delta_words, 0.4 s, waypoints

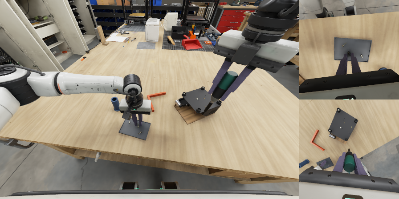R 229 234 239, 0 100 1, 67 0 -74, 30. L -60 482 264, 0 100 -1, -100 0 5, 14. Base. Head 0 48. Camera 503, 0 74 67, 100 0 0

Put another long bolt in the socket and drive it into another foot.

R up 1 close 30 L down 7 tipaway 0 close 14 B500500500
